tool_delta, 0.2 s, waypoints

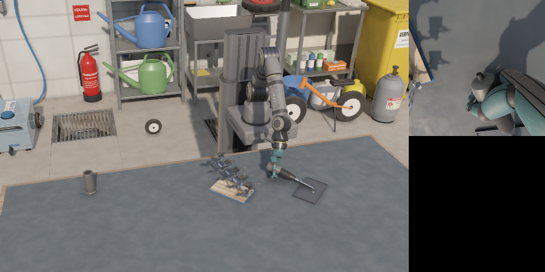R 298 1040 1413, -11 37 -92, 0 93 37, 0, tips 13 33 103, 18 44 104, 4 39 102. Base. Camera 1843, 1 52 86, 100 -1 0

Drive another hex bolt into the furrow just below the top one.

R501499500500500500500t500504499i499496498m500499499
